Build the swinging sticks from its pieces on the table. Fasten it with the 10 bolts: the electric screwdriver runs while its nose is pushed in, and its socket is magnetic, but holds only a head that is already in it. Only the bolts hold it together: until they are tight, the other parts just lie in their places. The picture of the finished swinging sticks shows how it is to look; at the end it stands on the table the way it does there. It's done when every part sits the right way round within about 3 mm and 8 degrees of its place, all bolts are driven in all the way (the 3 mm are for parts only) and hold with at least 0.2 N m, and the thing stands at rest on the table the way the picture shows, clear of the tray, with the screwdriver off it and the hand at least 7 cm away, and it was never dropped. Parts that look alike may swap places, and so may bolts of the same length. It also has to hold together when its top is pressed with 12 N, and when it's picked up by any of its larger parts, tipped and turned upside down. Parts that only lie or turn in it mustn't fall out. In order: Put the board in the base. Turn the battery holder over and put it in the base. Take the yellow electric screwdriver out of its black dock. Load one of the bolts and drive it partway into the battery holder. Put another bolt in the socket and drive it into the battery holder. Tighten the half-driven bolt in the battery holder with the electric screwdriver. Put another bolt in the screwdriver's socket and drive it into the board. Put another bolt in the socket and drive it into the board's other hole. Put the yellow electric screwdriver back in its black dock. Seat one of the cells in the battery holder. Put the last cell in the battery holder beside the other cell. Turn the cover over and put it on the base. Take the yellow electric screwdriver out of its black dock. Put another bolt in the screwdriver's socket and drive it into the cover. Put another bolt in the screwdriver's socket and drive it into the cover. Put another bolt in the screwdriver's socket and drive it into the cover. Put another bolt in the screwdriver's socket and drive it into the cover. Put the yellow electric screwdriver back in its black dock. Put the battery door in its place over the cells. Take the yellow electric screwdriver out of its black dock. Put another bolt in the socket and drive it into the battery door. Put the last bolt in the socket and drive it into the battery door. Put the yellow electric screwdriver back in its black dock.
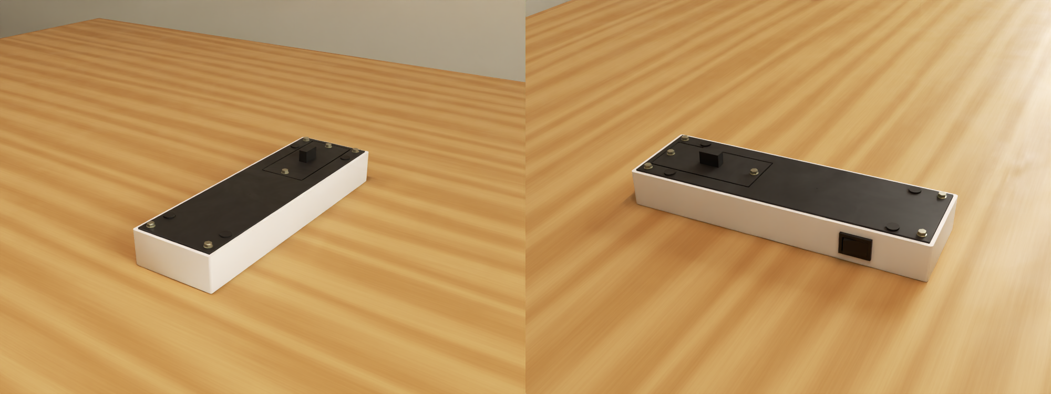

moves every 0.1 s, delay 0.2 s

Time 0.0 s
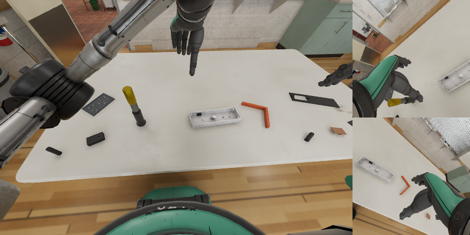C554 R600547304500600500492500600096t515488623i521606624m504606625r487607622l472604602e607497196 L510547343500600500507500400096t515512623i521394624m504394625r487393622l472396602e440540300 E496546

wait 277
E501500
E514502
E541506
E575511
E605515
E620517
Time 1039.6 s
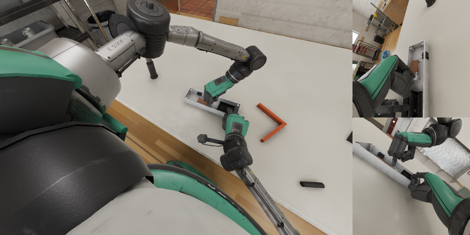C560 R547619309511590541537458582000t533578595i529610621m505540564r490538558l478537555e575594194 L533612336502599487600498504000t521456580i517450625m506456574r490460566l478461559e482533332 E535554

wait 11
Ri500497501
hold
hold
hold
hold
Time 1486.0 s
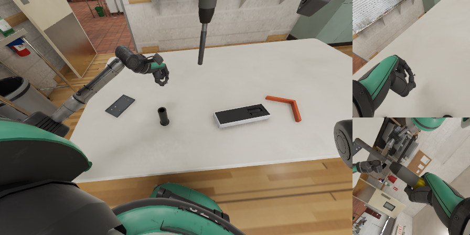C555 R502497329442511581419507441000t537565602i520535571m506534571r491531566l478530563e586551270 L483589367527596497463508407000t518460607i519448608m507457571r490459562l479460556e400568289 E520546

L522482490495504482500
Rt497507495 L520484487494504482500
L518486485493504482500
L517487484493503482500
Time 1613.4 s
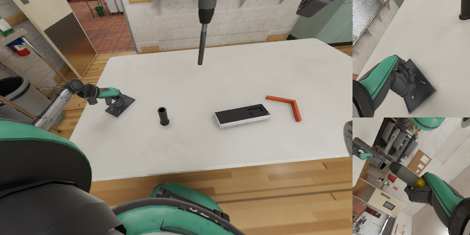C555 R502496329442510581419507442000t537565602i520535571m505534570r491531565l478530562e588550269 L415619359503600503432504427000t518461606i519448608m506456570r490460562l479460557e388572259 E520546

R500499500 L506488492497500496500
Rr499512487 L511484486496499493500
L517481479493499490500
R500498499l500509483 L523481474491498487500
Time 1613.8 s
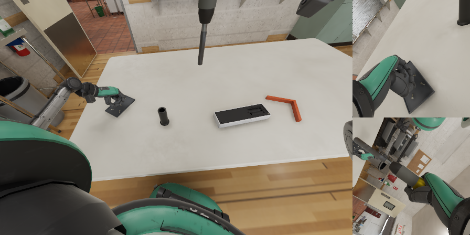C555 R502496329442510581419507442000t537565602i520535571m505534570r491531565l478530562e588550269 L416615357506600500432504427000t518461606i519448608m506456570r490460562l479460557e388572259 E520546

L527481472489498485500
L530482472488498484500
L530482474488498484500
L530482476489498484500
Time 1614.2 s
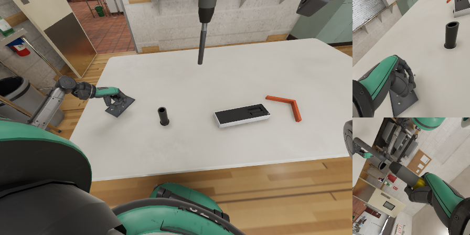C555 R502496329442510581419507442000t537565602i520535571m505534570r491531565l478530562e588550269 L426608347524596489435507424000t518461606i519448608m506456570r490460562l479460557e388574254 E520546

L531482478489498484500i500501499
L532482479489499484500
L532482480488498483500
Rt497505497 L532482481488498483500
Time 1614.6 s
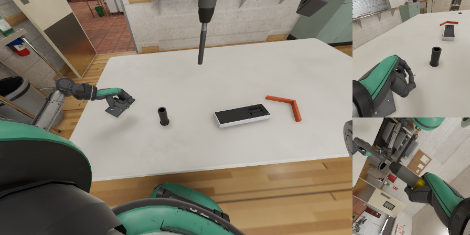C555 R502496329442510581419507442000t537565602i520535571m505534570r491531565l478530562e588550269 L440600337545586476439509421000t518461606i519448608m506456570r490460562l479460557e390577250 E520546

L533483482489498484500e507508493
L534483483489498484500
Rl500509483 L534484484489498484500
L534483485489498484500
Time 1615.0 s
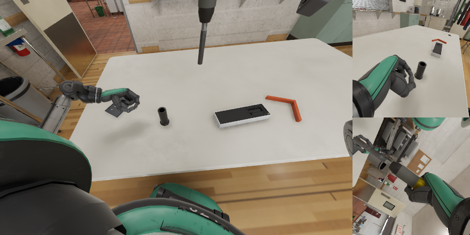C555 R502496329442510581419507442000t536565602i520535571m505534570r491531565l478530562e588550269 L454592329563569465443510418000t518461606i519448608m506456570r490460562l479460557e394581247 E520546

L535484486489498484500
L536484487489498483500
Rm500511487 L537484487489498483500
L536484488489498484500
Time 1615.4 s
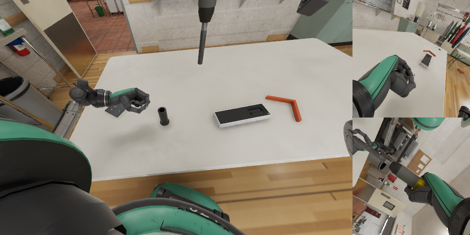C555 R502496329442510581419507442000t536565602i520535571m505534570r491531565l478530562e588550269 L468585323577548458448509415000t518461606i519448608m506456570r490460562l479460557e398585244 E520546

L537484489489498484500
L537485491489498484500
Rt498504498 L538485492489497484500
L539485493489497484500
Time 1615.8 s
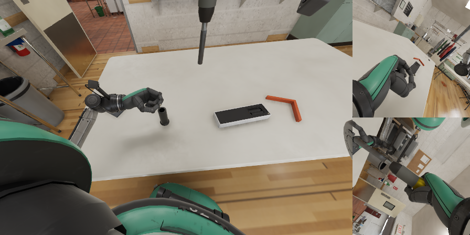C555 R502496329442510581419507442000t536565602i520535571m506534570r491531565l478530562e588550269 L484578318586522455452507413000t518461606i519448608m506456570r490460562l479460557e405590241 E520546

L540485494489498484500
L540485496489498485500
L537486499490498486500
L533488500491497487500
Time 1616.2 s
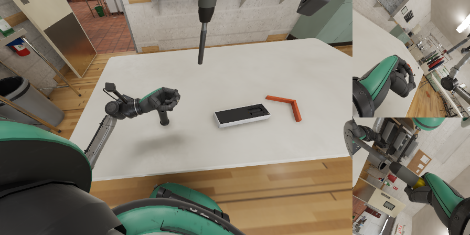C555 R502496329442510581419507442000t537565602i520535571m506534570r491531565l478530562e588550269 L498572316590498455456504411000t518461606i519448608m506456570r490460562l479460557e414596240 E520546

L525491500494498491500
Rr498512487 L517494500496499494500
L508497500
L502499500499499499500
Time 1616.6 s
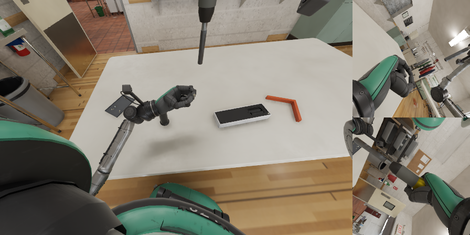C555 R502496329442510581419507442000t537565602i520535571m506534570r491531565l478530562e588550269 L512565316588476459458501409000t518461606i519448607m506456570r490460562l479460557e424600239 E520546

hold
hold
hold
hold
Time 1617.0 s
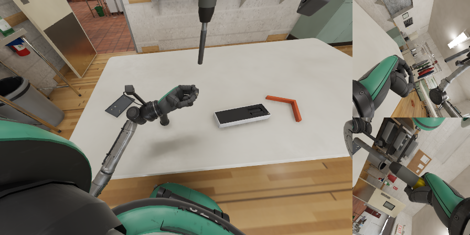C555 R502496329442510581419507442000t537565602i520535571m506534570r491531565l478530562e588550269 L513565316588474460459500409000t518461606i519448607m506456570r490460562l479460557e425600239 E520546

Rt497505497
hold
hold
hold
hold
hold
Rr499512486
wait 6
Rt498505498
hold
hold
hold
hold
hold
Rt498505496
hold
hold
hold
hold
hold
R500503500
R500508500
R501518500499502500500t497505498
R502527500499503500500
R502534500500503499500r499512487
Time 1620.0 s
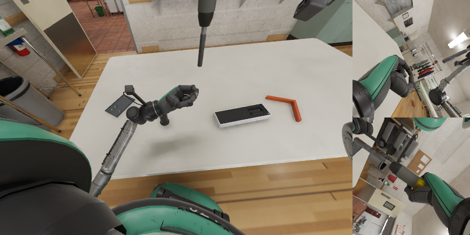C555 R502498329443510581419507442000t537565601i520535571m506534570r491531565l478530562e588551268 L513565316588474460459500409000t518461606i519448607m506456570r490460562l479460557e425600239 E520546

R502537500500503499500
R501535500 L500499500
R501528499499502500500i501509486
R501517499
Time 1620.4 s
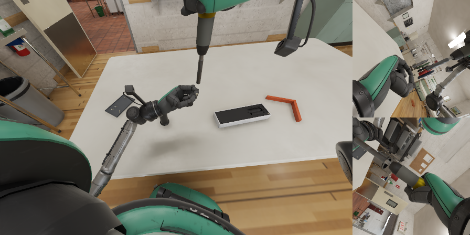C555 R503512330446510584416507446000t536565602i520535571m506534570r491531565l478530562e590560263 L513565316588474460459500409000t518461606i519448607m506456570r490460562l479460557e425600239 E520546

R500509499
R500503500
hold
hold
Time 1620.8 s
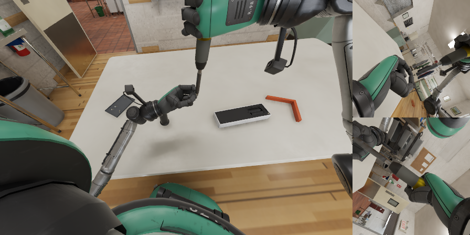C555 R504519330447510585416507447000t536565602i519535571m506534570r491531565l478530562e591566259 L513565316588474460459500409000t518461606i519448607m506456570r490460562l479460557e425600239 E520546

Ri502509486
hold
hold
Rl499508484
hold
hold
hold
Rr498512487
hold
Rl500509484
Rt498506496
hold
hold
hold
Rt498505497
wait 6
Rr499512486
hold
Rl500509483
hold
hold
hold
Rm499511487
hold
R500500500
R500501501
hold
R499501500
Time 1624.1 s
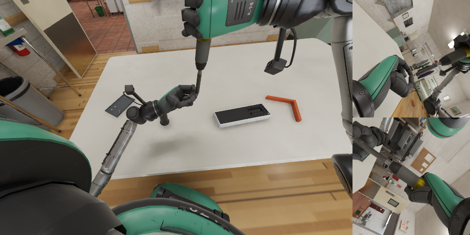C555 R504519330447510584416507447000t537565602i520535571m505534570r491531565l478530562e591566259 L513565316588474460459500409000t518461606i519448607m506456570r490460562l479460557e425600239 E520546

hold
R500501499t497505498
hold
hold
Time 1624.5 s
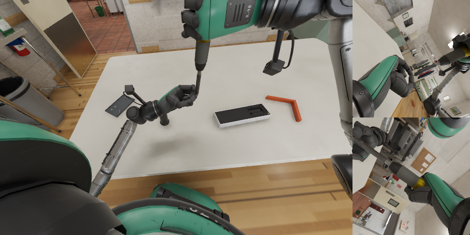C555 R503520330447510584416507447000t537565602i520535571m505534570r491531565l478530562e591566259 L513565316588474460459500409000t518461606i519448607m506456570r490460562l479460557e425600239 E520546

R500500500
R500501500m500511487
hold
R500500499
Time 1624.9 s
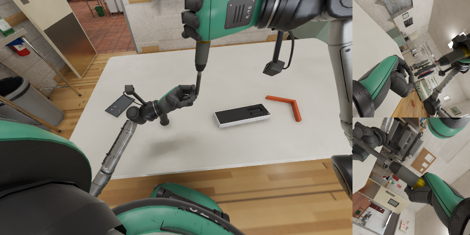C555 R504520330447510584416507447000t536565603i520535571m505534570r491531565l478530562e591566258 L513565316588474460459500409000t518461606i519448608m506456570r490460562l479460557e425600239 E520546

R500500499t497506496
hold
R500500500r499512487
hold
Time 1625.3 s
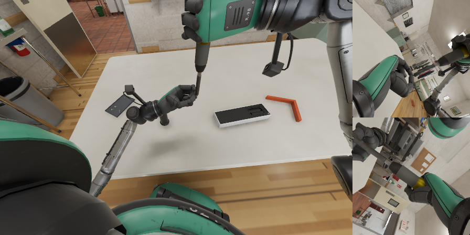C555 R504521330447510584416506447000t536565602i520535571m505534570r491531565l478530562e591567258 L513565316588474460459500409000t518461606i519448608m506456570r490460562l479460557e425600239 E520546

Rt498505497
hold
Rl500509484
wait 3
Lt500499500i500501500
Lm500500501r500500501
hold
Ll500501501
hold
hold
Lm500500501
R500497499
R500495499
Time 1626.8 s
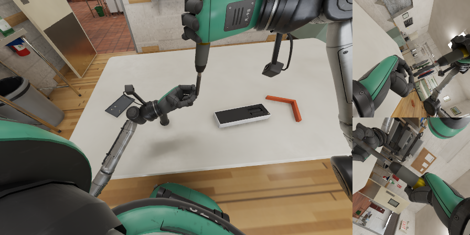C555 R504521330447510584416506447000t536565602i520535571m505534570r491531565l478530562e591567258 L513565316588474460459500409000t518461606i519448608m506457571r490460563l479461558e425600239 E520546

R500491499 Lr500500501
R500489500r498512487
R500489500
R500491500
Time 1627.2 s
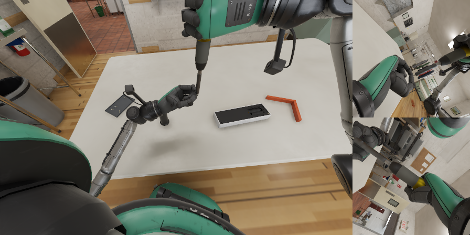C555 R504519330447510584416507447000t536565602i520535571m505534570r491531565l478530562e591566259 L513565316588474460459500409000t518461606i519448608m506457572r490460564l479461558e425600239 E520546

R500494499
hold
Rm500510486
hold
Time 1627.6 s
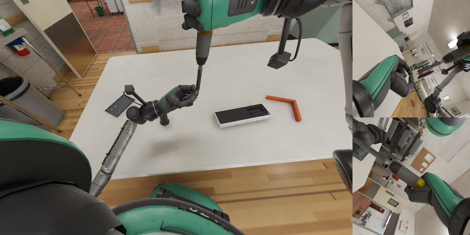C555 R504516330447510584416507447000t536565602i520535571m505534570r491531565l478530562e591564260 L513565316588474460459500409000t518461606i519448608m506457572r490460564l479461558e425600239 E520546

hold
Rm500511487
hold
Rl499508484
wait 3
Ri502509486
Rr499512486
hold
Rl500509484
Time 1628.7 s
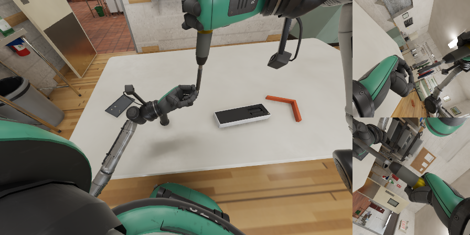C555 R504516330447510584416507447000t536565602i520535571m506534570r491531565l478530562e591564260 L513565316588474460459500409000t518461606i519448608m506457572r490460564l479461558e425600239 E520546

hold
hold
hold
hold
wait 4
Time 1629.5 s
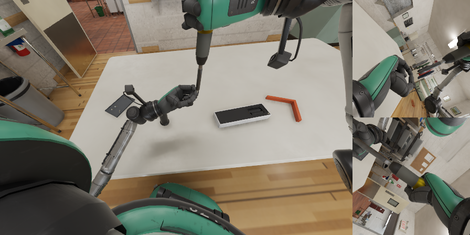C555 R504516330447510584416507447000t536565602i520535571m506534570r491531565l478530562e591564260 L513565316588474460459500409000t518461606i519448608m506457572r490460564l479461558e425600239 E520546

hold
Rm500511488r499512487
Rl500509484
hold
Lt500499499i500502499
R501498500 L497500501t501493497i502507496m500500499r500500499
R502498501 L494500503t501489494i502510493m500500498r500500498l500500499
R508497505 L487500506t501492495i501507495m500500499
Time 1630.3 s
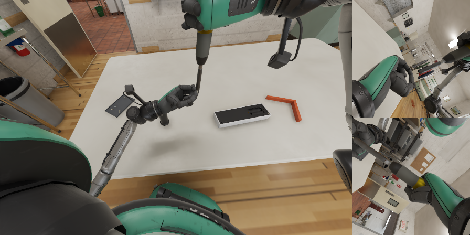C555 R504516330447510584416507447000t536565602i520535571m506535570r491531565l478530562e591564260 L513565316588474460459500409000t518460606i519448608m506457572r490460564l479461558e425600239 E520546

R515498510 L481499509501501500500t500496498i499503497m500500502r500500501l500500501
R523505516 L477500515502502502500t500506501i499493501m500500504
R528514519499501500500 L476500519504503505500t501508501i499490501m500500502r500500502
R529526520m499511487 L479501523506505508500i499491501m500500502r500500502l500500502
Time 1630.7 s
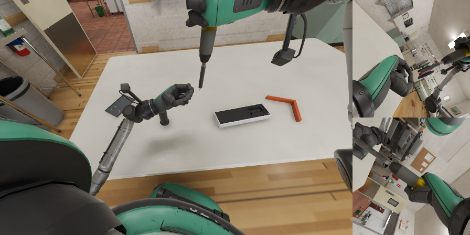C555 R506516332447510584416507447000t536565602i520535571m506535570r491531565l478530562e591563260 L509565318588474460459500409000t517459605i520450607m506457571r490460563l479461557e424600240 E520546

R527535518 L482501526509507510500i498495500
R524541516500501499500e503517483 L484501528511508511500i499498500
R522544515 L485501528511508512500
R522545514 L485501528512509513500
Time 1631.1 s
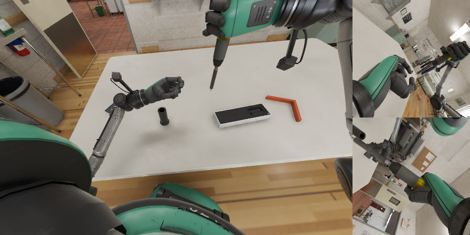C555 R518525340448510585415506447000t536565602i520535571m505535570r491531565l478530562e592568256 L500566327587487453453503412003t518466606i518440608m506457574r490460566l478461560e419598252 E520546

R523546514 L484502527512509513500
R522544515 L484502526512509512500
R521542514 L484503526512508511500
R517538511499501500500m500511487r498512487 L484503525513509511500
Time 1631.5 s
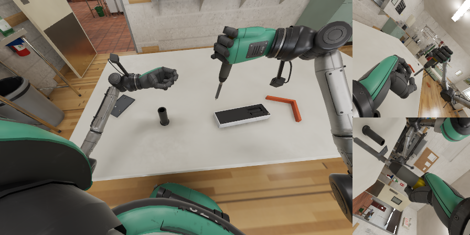C555 R527543346449510585415507448000t536565602i520535571m505535570r491531565l478530562e592575250 L493568338581510442441508420004t518467606i518439608m506457575r490460566l478461560e415592270 E520546

R513536507e499507492 L484503524514509511500
R507530504 L484503523514509511500
R503525501 L484504523514509511500
R500518500499500499500 L483505522514510510500
